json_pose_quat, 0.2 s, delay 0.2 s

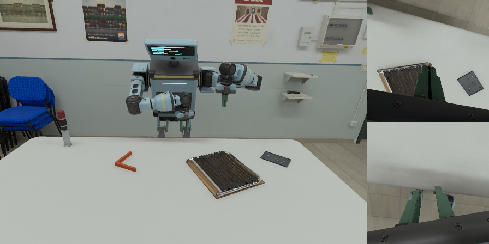R 370 67 83, -1 -1 -100, 35 -94 0, 27. L 438 300 275, 0 0 -100, 0 100 0, 2. Base. Camera 1632 8 654, -92 4 -38, 3 100 2
{"right": {"position": [0.370, 0.067, 0.083], "rotation": [0.002, 0.984, 0.176, -0.004], "gripper": 0.027}, "left": {"position": [0.438, 0.300, 0.275], "rotation": [0.001, 0.000, -1.000, 0.001], "gripper": 0.002}, "base": [0.000, 0.000, 0.000]}

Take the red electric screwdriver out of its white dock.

{"right": {"position": [0.374, 0.005, 0.100], "rotation": [0.001, 0.991, 0.136, -0.003], "gripper": 0.064}, "left": {"position": [0.439, 0.300, 0.275], "gripper": 0.000}}
